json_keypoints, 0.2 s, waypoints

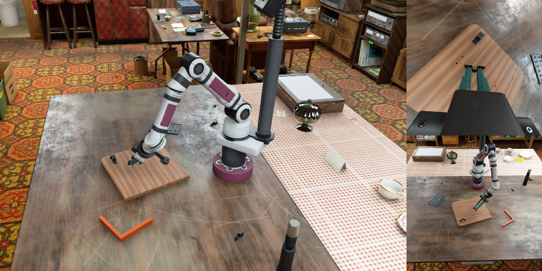R 266 -306 89, -23 -64 -73, -93 -7 36, 10. Camera 1142 506 932, -74 -42 -52, -51 86 3
{"arm": {"points": [294.0, -228.6, 176.1, 279.9, -304.9, 83.3, 251.9, -307.1, 94.2]}}

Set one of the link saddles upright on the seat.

{"arm": {"points": [286.2, -250.8, 175.3, 252.4, -322.6, 84.3, 230.6, -325.5, 98.4]}}
